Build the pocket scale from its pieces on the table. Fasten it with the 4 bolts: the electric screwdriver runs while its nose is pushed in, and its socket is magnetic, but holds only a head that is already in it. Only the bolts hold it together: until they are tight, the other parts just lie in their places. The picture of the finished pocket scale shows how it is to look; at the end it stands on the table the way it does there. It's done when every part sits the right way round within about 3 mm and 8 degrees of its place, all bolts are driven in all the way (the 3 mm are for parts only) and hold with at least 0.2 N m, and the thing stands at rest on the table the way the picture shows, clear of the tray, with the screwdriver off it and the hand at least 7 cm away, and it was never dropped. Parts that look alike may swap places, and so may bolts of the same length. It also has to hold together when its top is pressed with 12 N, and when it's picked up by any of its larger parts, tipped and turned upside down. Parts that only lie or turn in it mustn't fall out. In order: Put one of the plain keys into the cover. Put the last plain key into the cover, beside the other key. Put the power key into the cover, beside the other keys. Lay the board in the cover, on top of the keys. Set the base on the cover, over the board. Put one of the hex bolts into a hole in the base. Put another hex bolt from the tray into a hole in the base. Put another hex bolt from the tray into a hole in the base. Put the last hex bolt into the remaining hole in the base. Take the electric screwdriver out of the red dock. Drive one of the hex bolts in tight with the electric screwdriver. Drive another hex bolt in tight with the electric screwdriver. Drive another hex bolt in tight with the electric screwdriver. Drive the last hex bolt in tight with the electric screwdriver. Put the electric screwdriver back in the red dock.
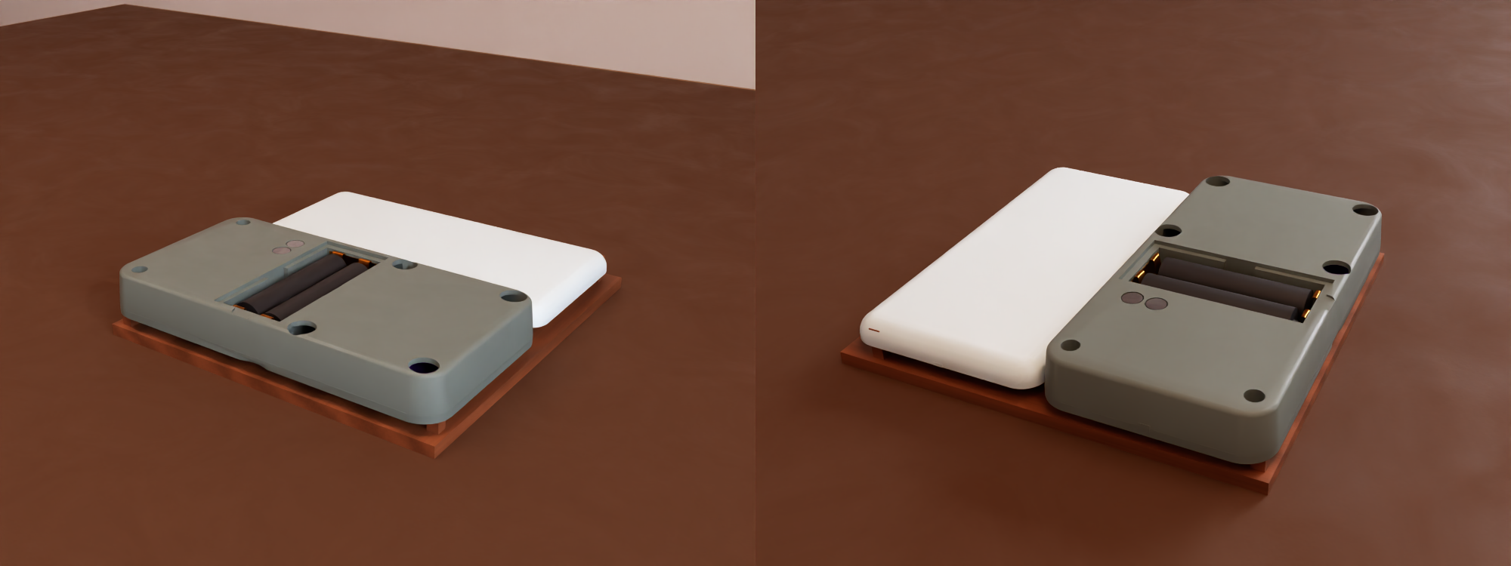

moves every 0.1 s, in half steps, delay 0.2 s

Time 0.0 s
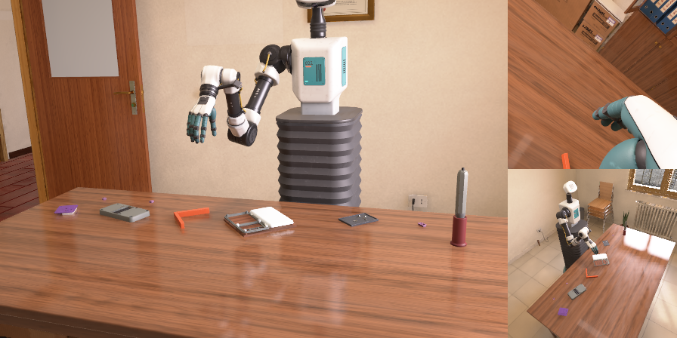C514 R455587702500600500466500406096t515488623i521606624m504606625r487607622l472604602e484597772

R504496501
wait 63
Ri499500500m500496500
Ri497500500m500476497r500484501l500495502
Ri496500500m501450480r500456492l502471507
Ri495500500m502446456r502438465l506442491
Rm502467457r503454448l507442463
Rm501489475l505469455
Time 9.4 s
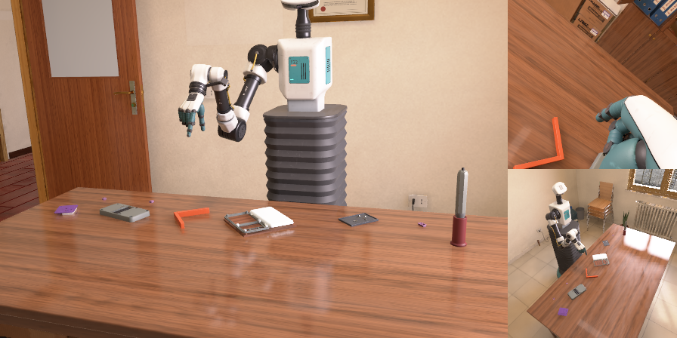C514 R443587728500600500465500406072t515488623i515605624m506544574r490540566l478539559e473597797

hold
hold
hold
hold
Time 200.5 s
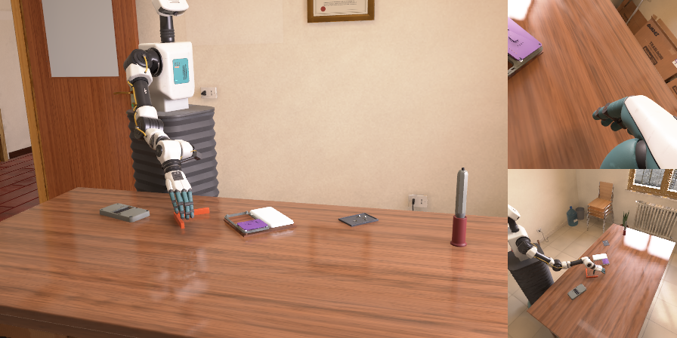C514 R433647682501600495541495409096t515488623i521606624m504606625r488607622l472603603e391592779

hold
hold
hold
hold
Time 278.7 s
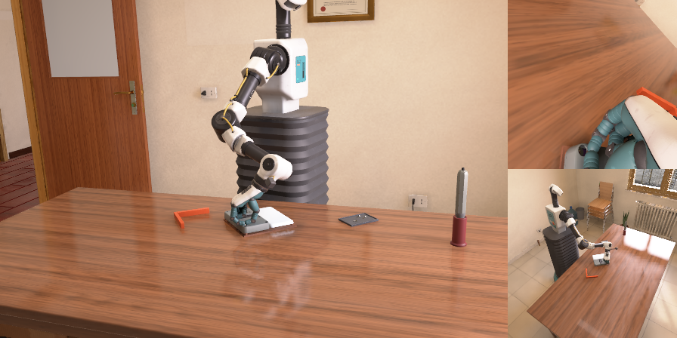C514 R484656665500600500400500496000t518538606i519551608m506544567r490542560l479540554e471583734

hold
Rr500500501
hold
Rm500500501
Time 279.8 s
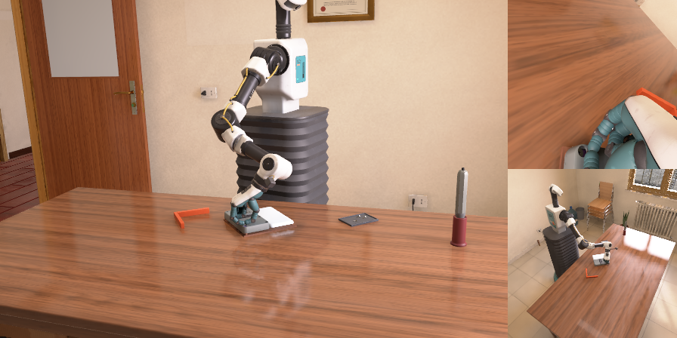C514 R484656665500600500400500496000t518538606i519551608m507544569r490541562l479540555e471583734

Ri499509500m500500502r500500502l500500502
Rt500497500i499507500
Rm500500502r500500502
Rm500500502r500500502l500500502
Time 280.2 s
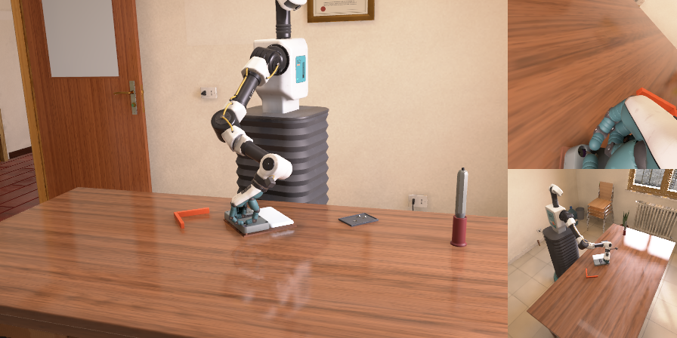C514 R484656665500600500400500496002t518534606i518557608m507544570r490541562l479540556e471583734

hold
Rm500500502r500499502l500499502
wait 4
R501496504
R502496512
R501496520502500500500
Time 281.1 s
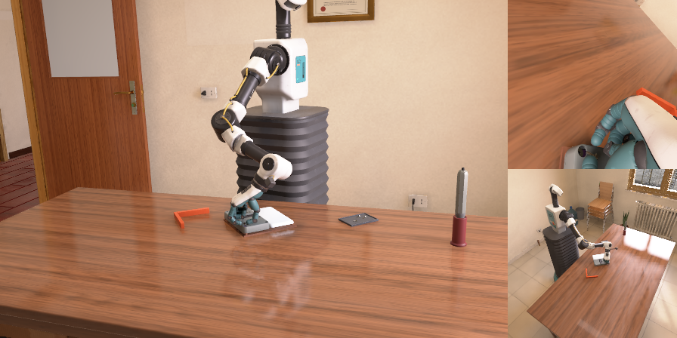C514 R484656665500600500400500496005t518533606i518561608m507544574r490540566l478539560e471583734

R502496527
R505496525
hold
hold
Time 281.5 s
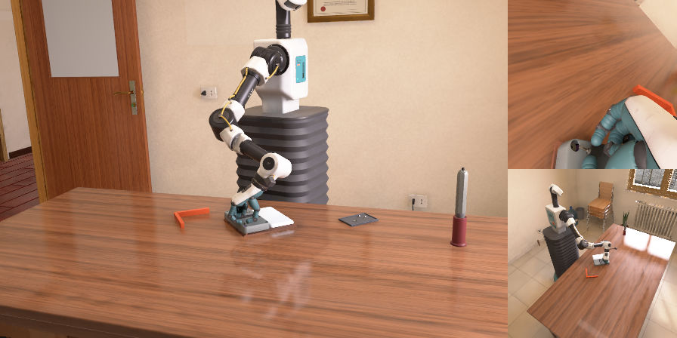C514 R484656668500600501400500496005t518533606i518561608m507544574r490540566l478539560e468582734

Rt499501500i500499500
R502498502t499505500i500495500
hold
Ri500495500
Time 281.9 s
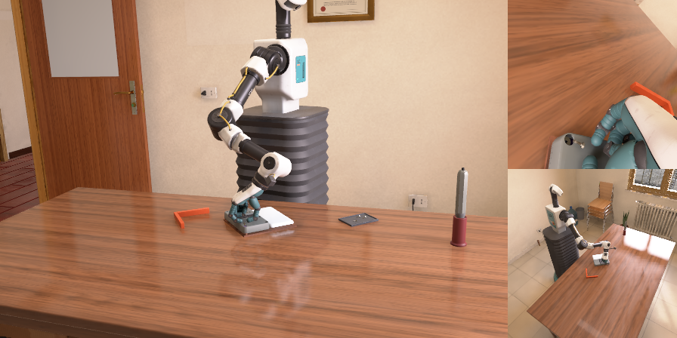C514 R485656670500600501400500496004t518533606i518561608m507544574r490540566l478539560e467582735

Ri501495500
Ri501495500
Rt500501500
Rt500503500
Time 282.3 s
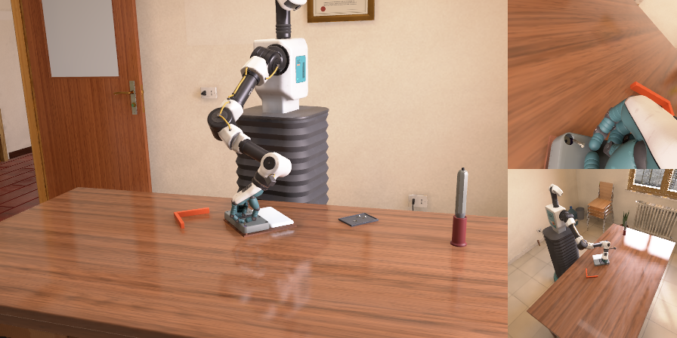C514 R485656670500600501400500496000t517538606i519554608m507544574r490540566l478539560e467582735

Rt501504500
R500496498t501504500
R501496496t500500499i500498499
R501496494t501503498i501495497m500499499r500501498l501500499
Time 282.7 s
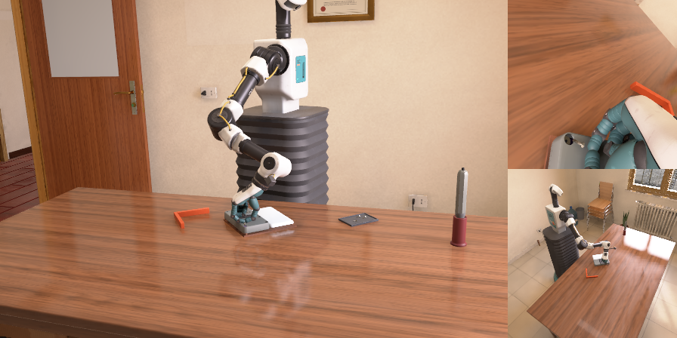C514 R485656670500600501400500496000t517540606i519552608m507544574r490540566l478539560e467582735

R503496496t501505497i501493496m500500497r500500497l501500497
R503496496t501506497i501493496m500500497r500500497
R503496496m500500497r500500497l501500497
R503496496m500500497r500500497l501500497
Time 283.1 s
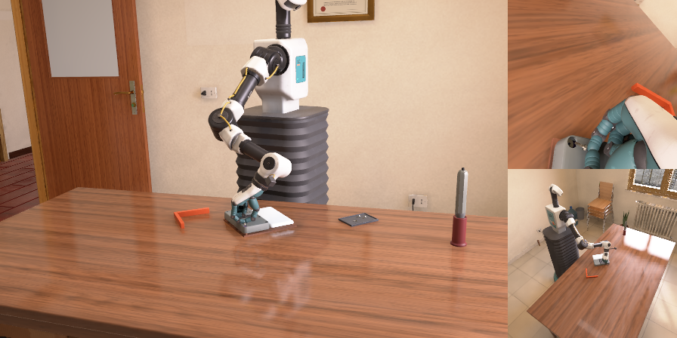C514 R484656669500600501400500496000t517540606i519551607m507544572r490540564l479539558e468582735

Rm500500497r500500497
R500496498m500500497r500500497l500500498
R501496496m500500497r500500497l500500498
R501496494m500500497
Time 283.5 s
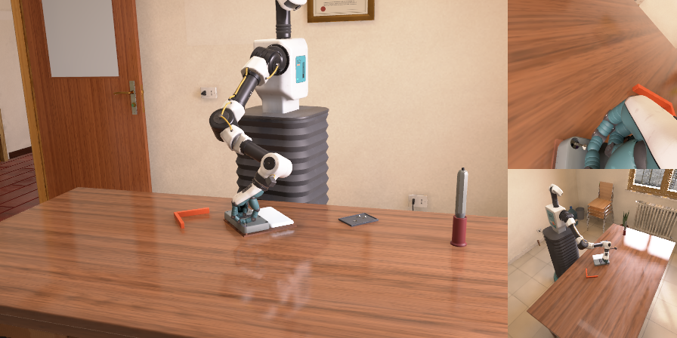C514 R485656668500600501400500496000t517540606i519550607m507544568r491540560l480539554e469582734

R503496494
R502482498t501505497i501496497r499501500l500501500
R499460506t501500499i500502499m500499503r500500502l500500502
R498446512t500495500i499508500m499499508r500500505l500500504
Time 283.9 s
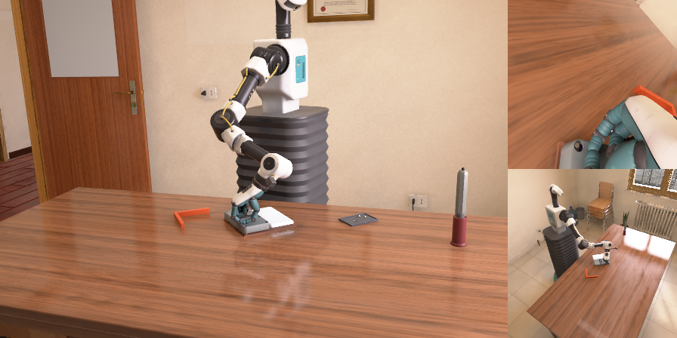C514 R485656666500600501400500496000t517540606i519550607m507544565r491540558l479539553e470583734

R500448514t500493501i499510500m499500509
R502462512i499507501m500500502
R503480508m500500502r500500502l500500502
Rt500499500m500500502r500500502
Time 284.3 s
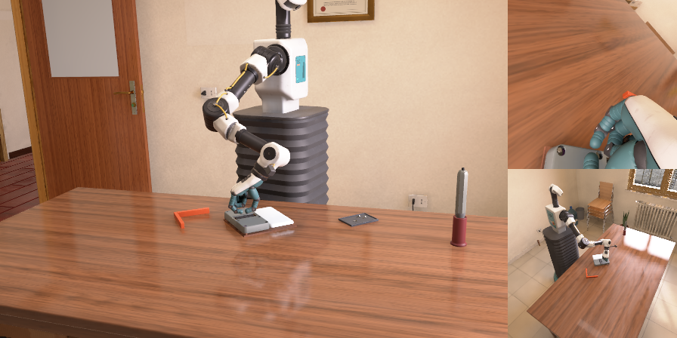C514 R484646668500600500400500496001t518535606i519559607m506543573r491540562l479539556e463572730

Rm500500502l500500502
Rm500501501r500500502l500500502
hold
hold
hold
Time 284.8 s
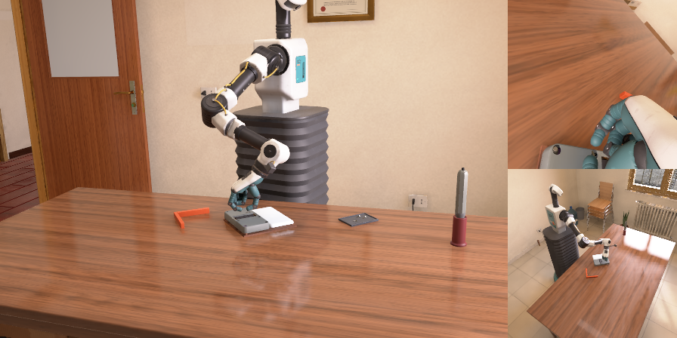C514 R485645669500600501400500496004t517533606i518560608m506543574r491540565l479539559e461568728

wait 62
B501500501
B505501511
B513503528
B520506544
B524507552
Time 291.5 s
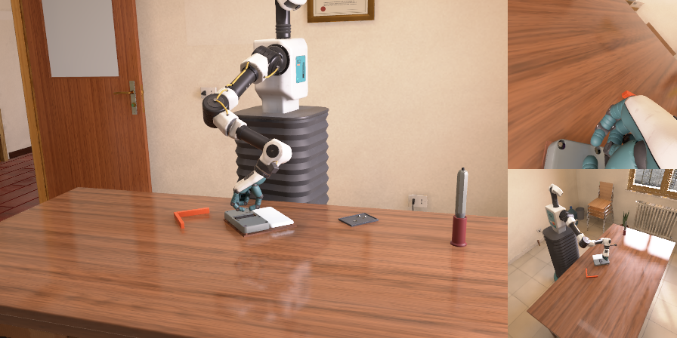C514 R487645668500600501400500495004t517533606i518561608m506544574r491540566l479539560e463568727

B524506551
B519505540
B510503521
hold
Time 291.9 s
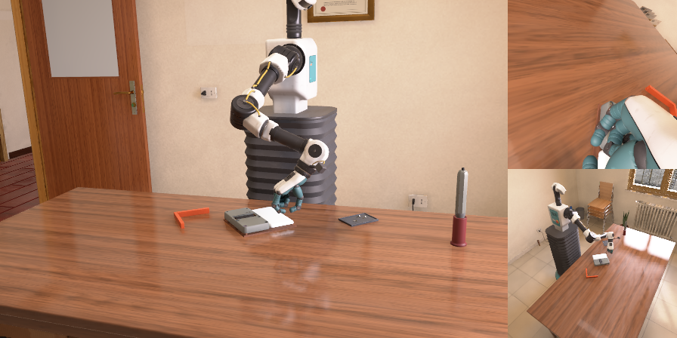C514 R524645659499600501402500479004t517533606i518561608m506544574r491540566l479539560e487568716

hold
hold
hold
hold
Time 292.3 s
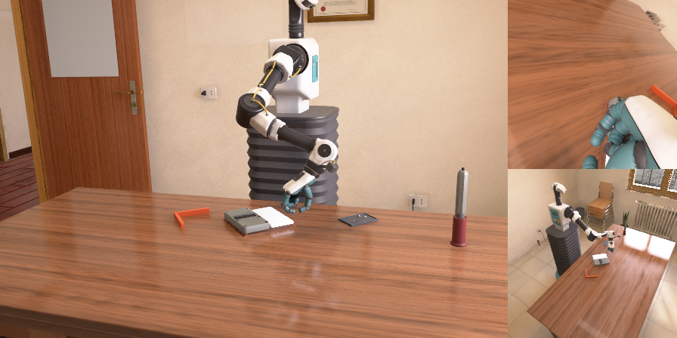C514 R527645659500600501403500477004t517533606i518561608m506544574r491540566l479539560e493567713

hold
hold
hold
hold
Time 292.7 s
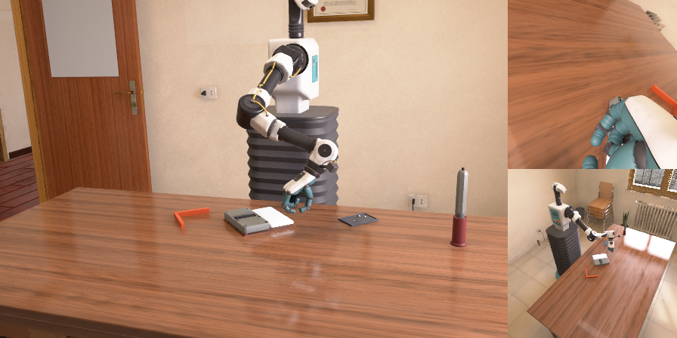C514 R528645659500600501403500477004t517533606i518561608m506544574r491540566l479539560e493568713

hold
hold
hold
hold
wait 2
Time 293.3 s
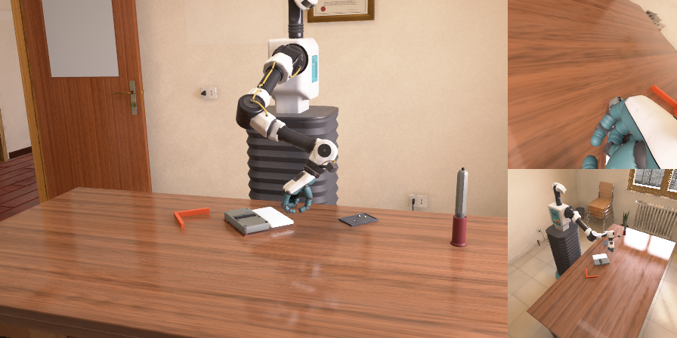C514 R527645659500600501403500477004t517533606i518561608m506544574r491540566l479539560e493568713

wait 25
R504496503500498500500
R514492500505492497500
R529488498511484493500
R539482493515476492500
R546482490515470490500
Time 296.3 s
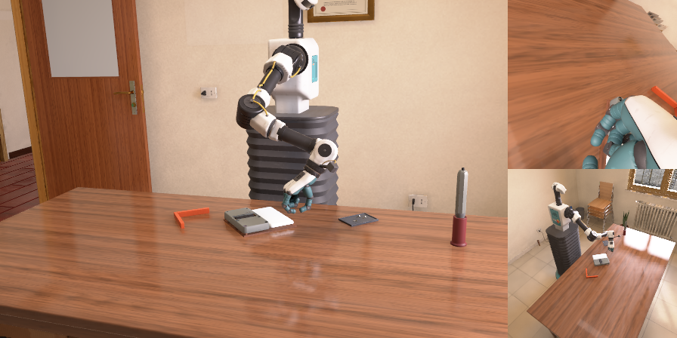C514 R528645659501600502403501475004t517533606i518561608m506544574r491540566l479539560e493568713

R546482488515468490500
R546482488515468490500
R546482490515468490500
R546480490514466490500
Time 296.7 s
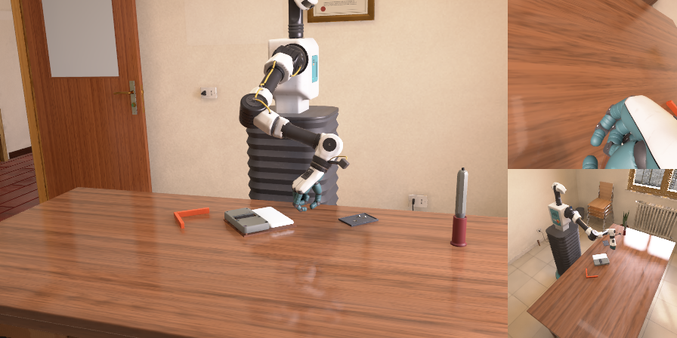C514 R537642657506599514411511457004t517533606i518561608m506544574r491540566l479539560e496567711

R544478490512466489500
R544478488512466489500
R542476488512466489500
R542476490510466489500
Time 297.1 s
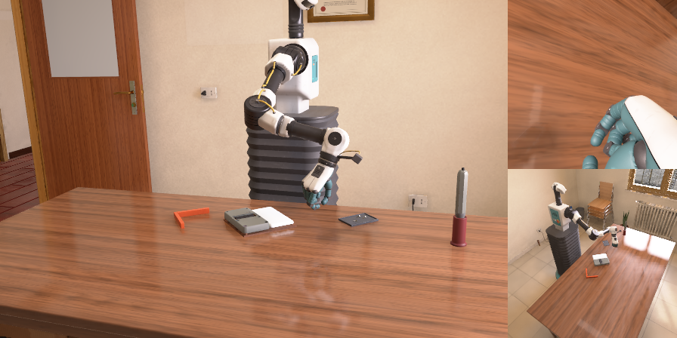C514 R547639655508596526425523438004t517533606i518561608m506544574r491540566l479539560e500568710

R540472487508466489500
R540472489507466491500
R538470489505464491500
R536472489505464491500
